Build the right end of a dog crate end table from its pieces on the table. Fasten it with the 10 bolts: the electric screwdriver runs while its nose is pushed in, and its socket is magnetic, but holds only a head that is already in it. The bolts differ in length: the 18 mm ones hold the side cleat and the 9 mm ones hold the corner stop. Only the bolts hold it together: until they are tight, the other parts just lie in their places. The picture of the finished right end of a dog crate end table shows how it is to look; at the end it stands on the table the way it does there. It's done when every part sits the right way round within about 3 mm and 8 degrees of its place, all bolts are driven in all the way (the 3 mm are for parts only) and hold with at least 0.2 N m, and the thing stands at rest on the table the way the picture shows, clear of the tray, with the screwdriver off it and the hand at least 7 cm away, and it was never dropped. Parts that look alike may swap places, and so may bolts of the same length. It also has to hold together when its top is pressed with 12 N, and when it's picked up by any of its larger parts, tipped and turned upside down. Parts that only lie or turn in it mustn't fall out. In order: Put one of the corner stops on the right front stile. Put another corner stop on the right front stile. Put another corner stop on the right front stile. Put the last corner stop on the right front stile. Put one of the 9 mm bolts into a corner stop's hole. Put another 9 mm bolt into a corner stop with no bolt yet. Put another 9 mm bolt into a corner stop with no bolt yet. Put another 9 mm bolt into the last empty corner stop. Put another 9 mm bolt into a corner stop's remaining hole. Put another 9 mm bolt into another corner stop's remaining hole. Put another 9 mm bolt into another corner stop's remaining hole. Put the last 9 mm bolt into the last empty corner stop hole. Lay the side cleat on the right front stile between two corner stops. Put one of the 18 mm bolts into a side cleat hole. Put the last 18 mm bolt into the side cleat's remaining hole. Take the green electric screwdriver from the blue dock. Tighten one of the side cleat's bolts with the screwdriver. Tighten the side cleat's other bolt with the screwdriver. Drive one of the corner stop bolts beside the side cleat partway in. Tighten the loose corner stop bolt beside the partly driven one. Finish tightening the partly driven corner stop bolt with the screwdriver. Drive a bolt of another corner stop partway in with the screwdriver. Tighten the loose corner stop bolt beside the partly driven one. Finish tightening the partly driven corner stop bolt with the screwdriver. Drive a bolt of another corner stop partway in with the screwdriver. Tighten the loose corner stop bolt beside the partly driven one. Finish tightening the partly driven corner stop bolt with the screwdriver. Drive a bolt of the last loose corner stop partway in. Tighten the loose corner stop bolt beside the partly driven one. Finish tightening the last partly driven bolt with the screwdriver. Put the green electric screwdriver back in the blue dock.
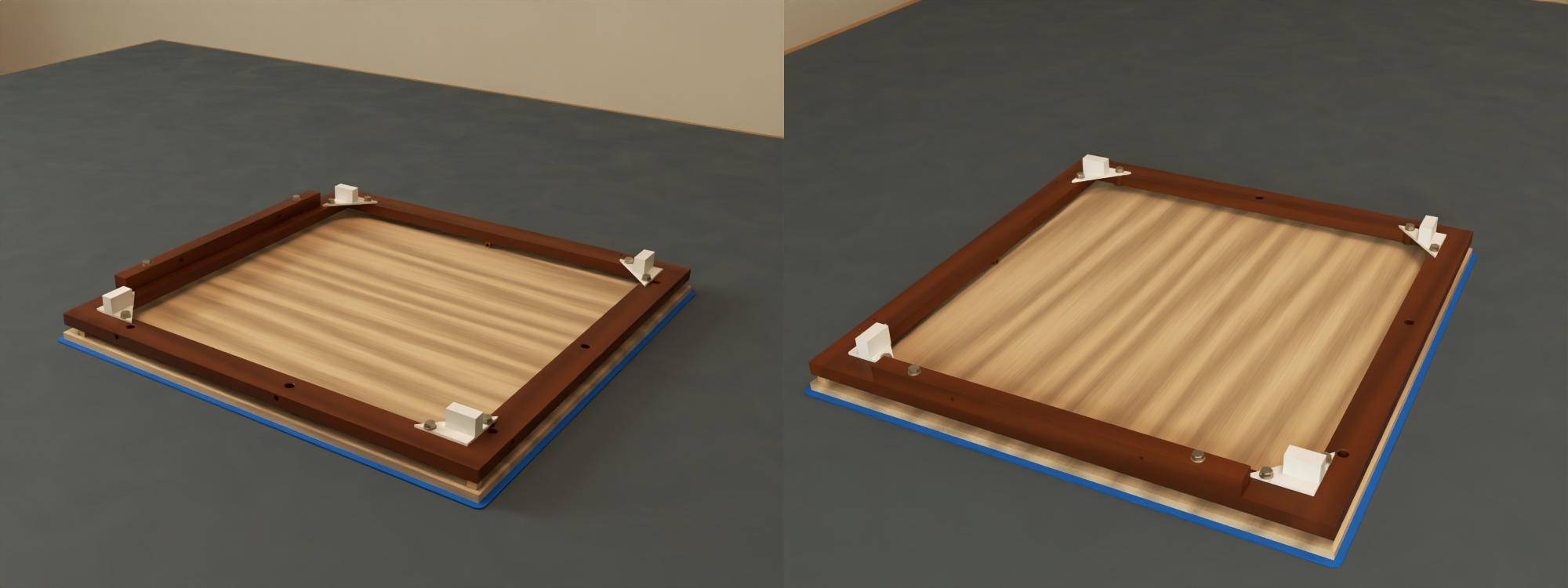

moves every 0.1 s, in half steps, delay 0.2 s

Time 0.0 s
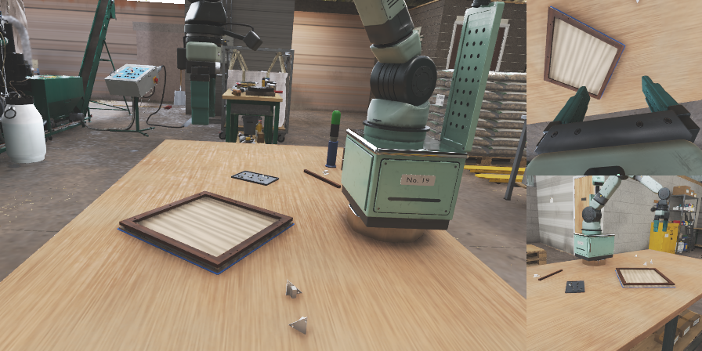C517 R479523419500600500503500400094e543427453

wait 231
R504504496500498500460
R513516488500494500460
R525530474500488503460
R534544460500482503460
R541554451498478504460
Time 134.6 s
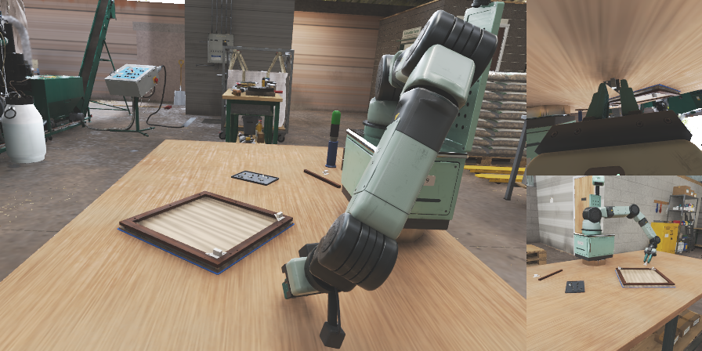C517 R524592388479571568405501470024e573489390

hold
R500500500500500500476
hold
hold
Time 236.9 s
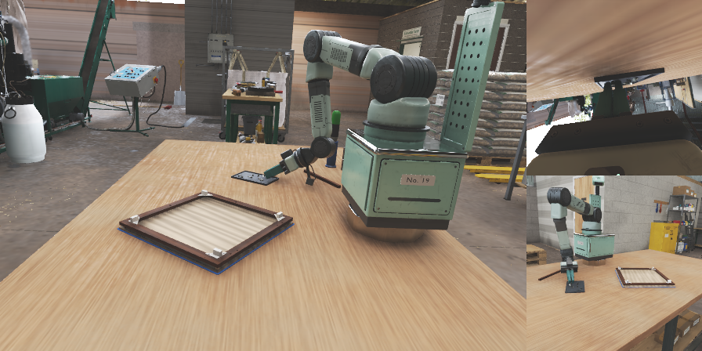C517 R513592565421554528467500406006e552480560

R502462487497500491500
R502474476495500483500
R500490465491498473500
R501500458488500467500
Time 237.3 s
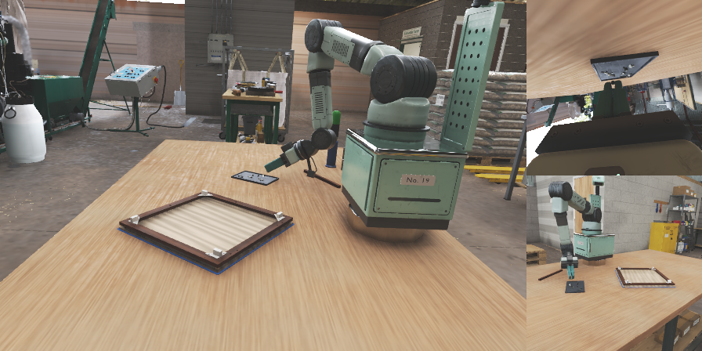C517 R513585564423557528466501406006e552471557

R504502455487500466500
R505502452487500466500
R505500452489500464500
R507500452487500463500
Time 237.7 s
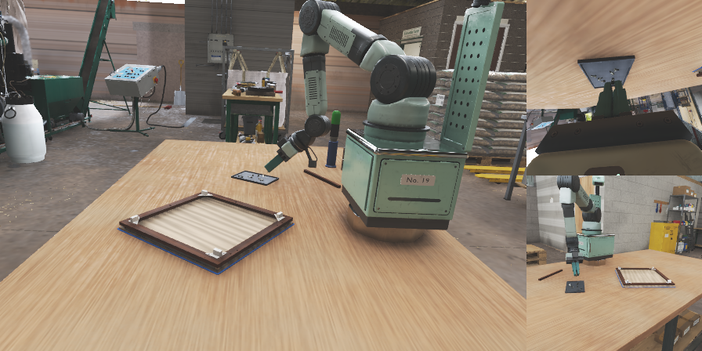C517 R514584555437574523467501406006e545459547

R507498452486500464500
R508496446487502466500
R506494439489502464500
R505494429487502466500
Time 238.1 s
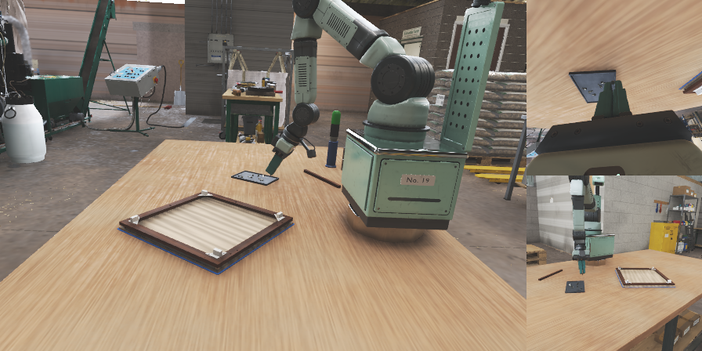C517 R515584544459590515467500406006e539449535

R503492415487504466500
R505490405488506467500
R504490398488506470500
R504490395488508473500
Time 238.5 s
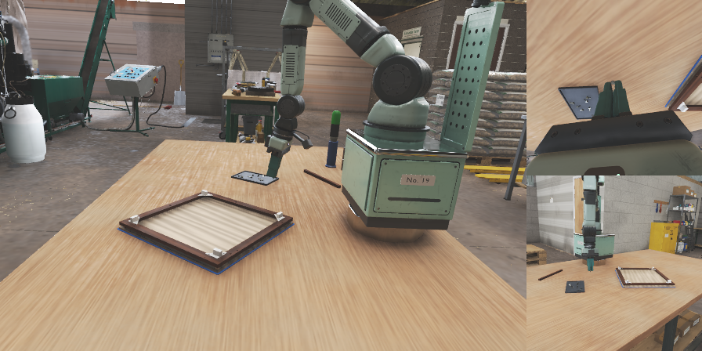C517 R516582531481598507465500406006e532443520

R502490394489510477500
R502490397491512481500
R498490395492516486500
R496490399496518493500
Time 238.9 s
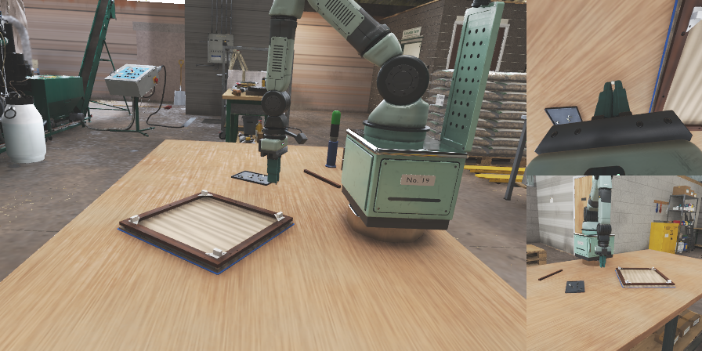C517 R517580506504600499459501409006e526440503

R498490395497522497500
R499498408497520500500
R500508426499516501500
R500522450500512500500
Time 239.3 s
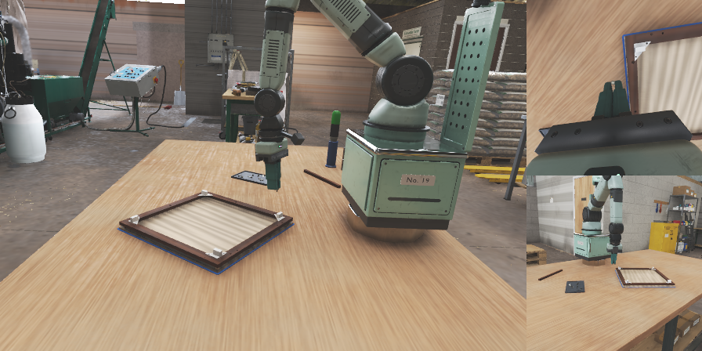C517 R517578483511599494447501415006e524439488

R499534476
R499530493499502501500
R500516497
hold
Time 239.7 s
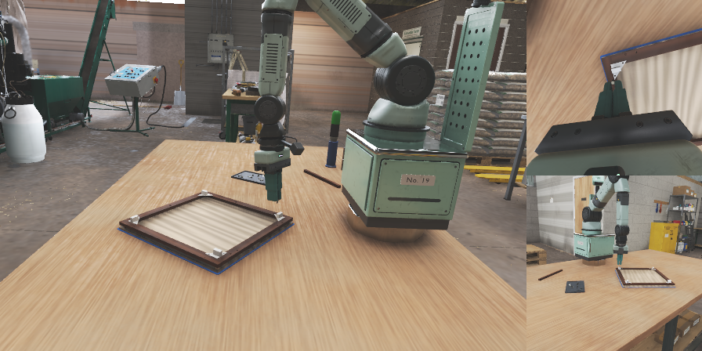C517 R517582472510599493440501420006e520442480

hold
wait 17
R500510500
R500526500
R499528499
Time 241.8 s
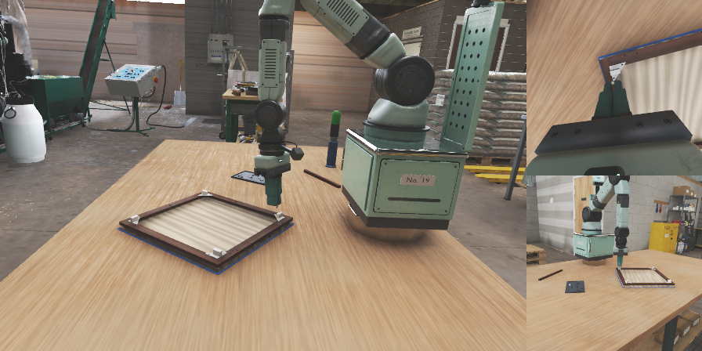C517 R517584472510599493439500421006e519444481

R499518499
R500508500
R500506500
hold
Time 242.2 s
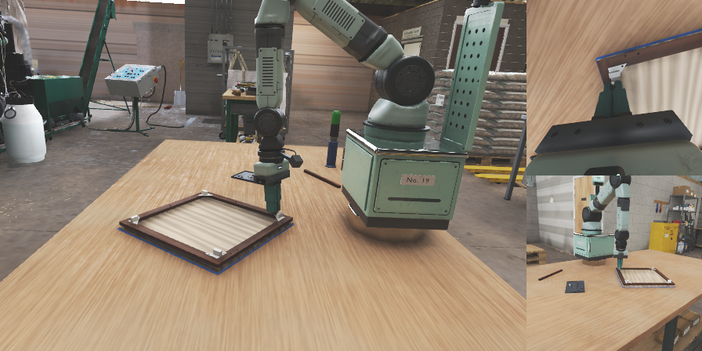C517 R517589471510599493439500421006e515449482

R501504499
hold
R503506497
hold
hold
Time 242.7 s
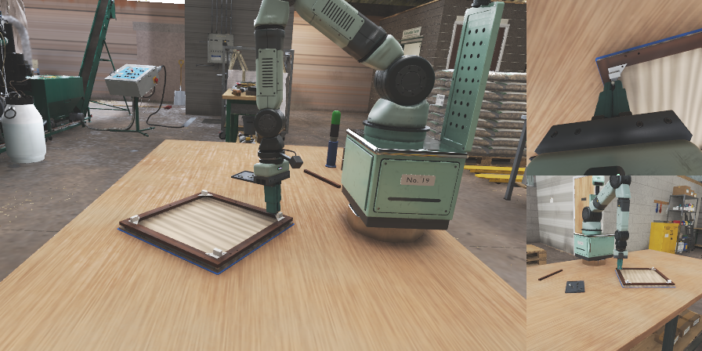C517 R517589472510599493439500421006e515449482

hold
hold
hold
hold
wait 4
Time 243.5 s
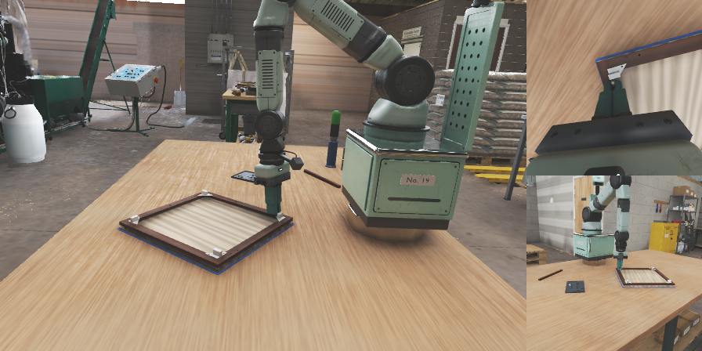C517 R517590471510599493439500421006e515450482

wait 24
R501500501499500496500
R500500503496500493500
R499502501493500493500
R499502501492500491500
R499502501490500490500
R499502501492500488500
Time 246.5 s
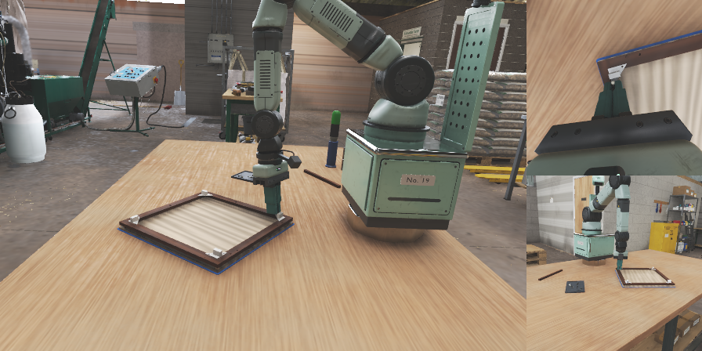C517 R517590472513599490439500421006e514451484

R500500500495500491500
hold
hold
hold
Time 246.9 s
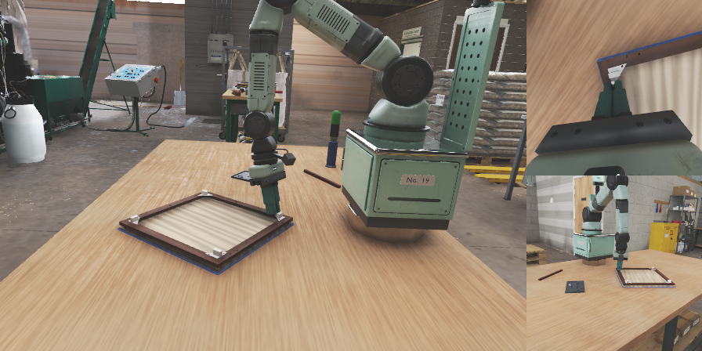C517 R517590472521597484439500421006e514452489

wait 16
R500500500500500500514
R500500500500500500505
hold
hold
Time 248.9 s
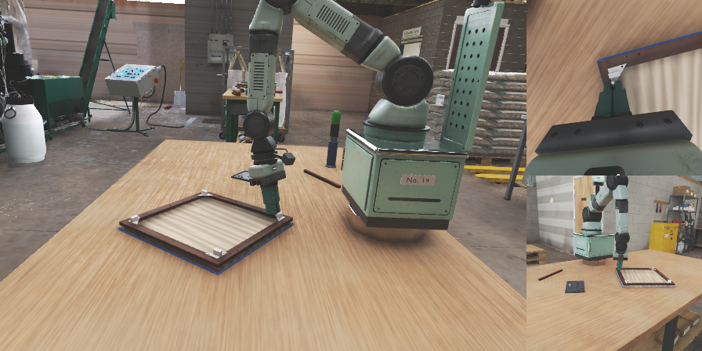C517 R517590472521596484439500421006e514453489

hold
hold
hold
hold
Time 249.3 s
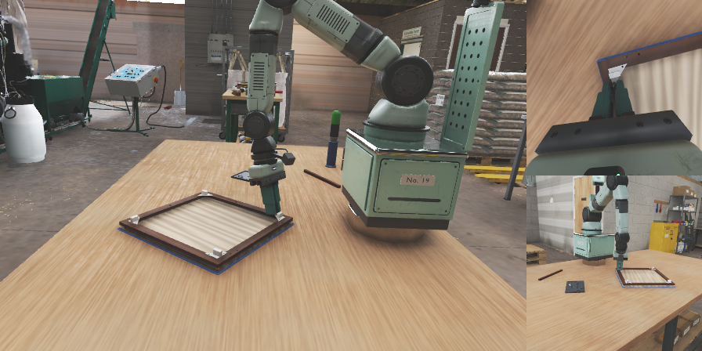C517 R517590472521596484439500421011e514452489

hold
R499494501
R499486501500500500505
R497476503
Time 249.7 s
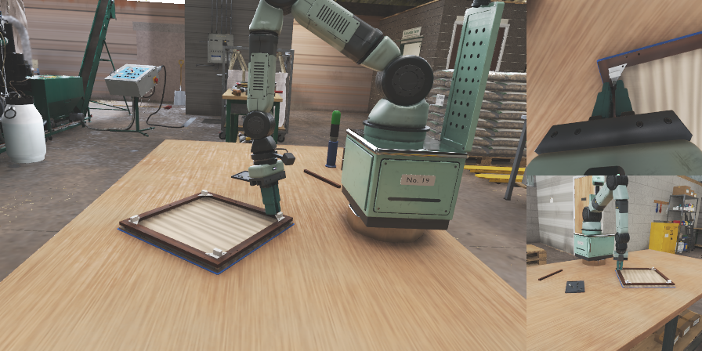C517 R517590472521596484439500421011e514452489

R496472501
R496482501500500500497
R499494501
hold
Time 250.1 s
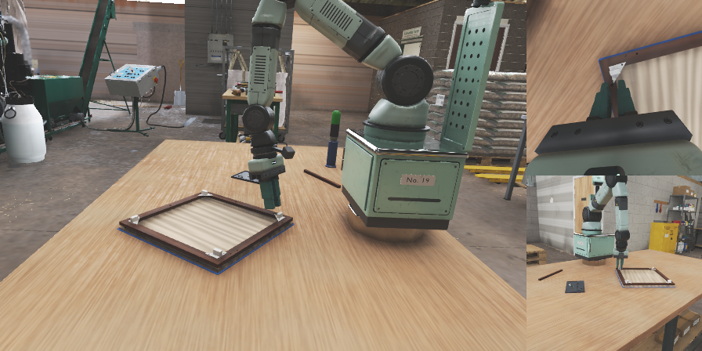C517 R517586472521597484439500421016e516448489

hold
hold
hold
hold
